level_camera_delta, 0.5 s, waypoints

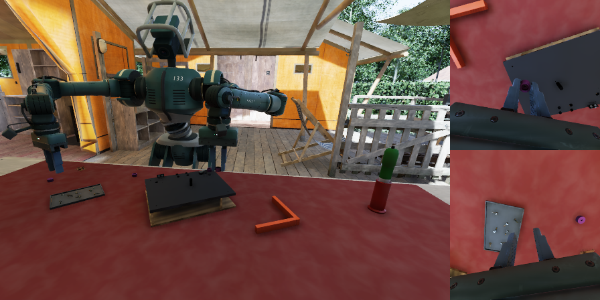R -563 275 646, 0 100 0, -89 0 46, 31. L -16 240 596, 0 100 0, -99 0 12, 18. Base. Camera 370, 1 30 95, 100 -2 0

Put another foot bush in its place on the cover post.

R421519571500500500508 L536524494500500500494 B500500500
